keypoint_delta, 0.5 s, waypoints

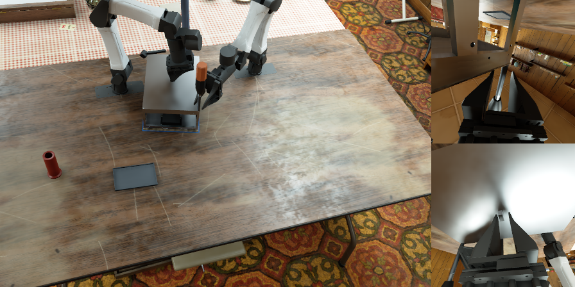R -62 1175 1262, 21 98 1, -3 -1 100, 22. L 48 1169 1119, -57 11 -82, 82 1 -57, 34. Camera 2071, 7 78 63, 100 -9 0

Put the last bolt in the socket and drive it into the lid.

R499501499501499517503500473 L500500500497500502504500497
